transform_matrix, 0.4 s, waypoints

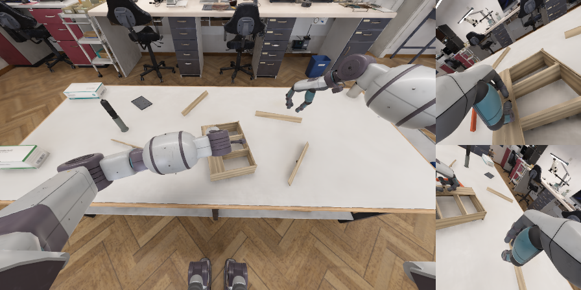R 748 -364 243, 0 0 -100, 70 71 0, 21, tips 22 37 153, 29 79 155, 6 79 154. L 615 27 91, 10 3 -99, -94 -32 -10, 5, tips 24 -40 133, 27 -76 135, 9 -55 86. Base. Camera 167 1 713, 59 1 -81, 2 -100 0
right matrix: -0.710 0.704 0.001 0.748 0.704 0.710 0.000 -0.364 -0.001 0.001 -1.000 0.243; gripper: 0.021; thumb: 0.022 0.037 0.153; index: 0.029 0.079 0.155; middle: 0.006 0.079 0.154
left matrix: 0.326 -0.940 0.101 0.615 -0.945 -0.325 0.028 0.027 0.006 -0.105 -0.994 0.091; gripper: 0.005; thumb: 0.024 -0.040 0.133; index: 0.027 -0.076 0.135; middle: 0.009 -0.055 0.086
base: 0.000 0.000 0.000

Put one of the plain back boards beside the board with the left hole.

right matrix: -0.710 0.704 0.001 0.748 0.704 0.710 0.000 -0.364 -0.001 0.001 -1.000 0.244; thumb: 0.022 0.038 0.153; middle: 0.006 0.078 0.154
left matrix: 0.326 -0.940 0.101 0.613 -0.945 -0.325 0.028 0.027 0.006 -0.105 -0.994 0.149; gripper: 0.010; thumb: 0.024 -0.037 0.133; index: 0.026 -0.080 0.135; middle: 0.009 -0.055 0.092
